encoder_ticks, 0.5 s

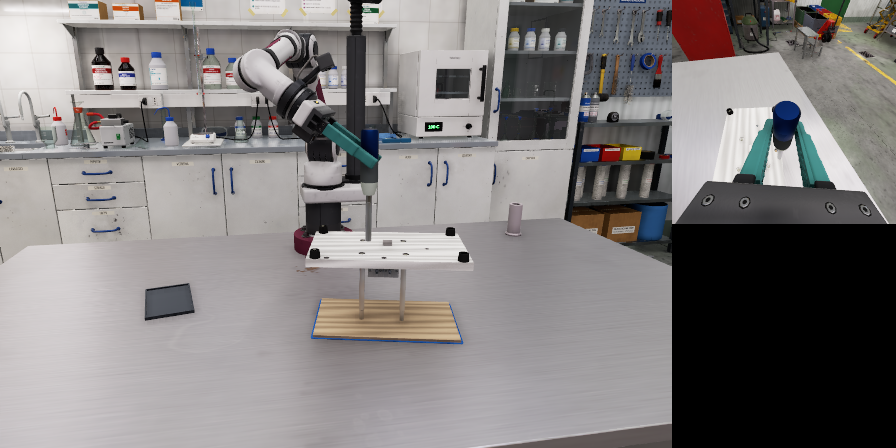R joints 21 34 72 28 95 49, 519 12 333, 33 75 -58, 92 -40 0, 30. Camera 1274 -168 449, -95 15 -28, 16 99 -1
2289,2438,2864,2367,3123,2608,30

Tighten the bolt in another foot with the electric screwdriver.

2408,2441,2854,2328,3187,2555,0
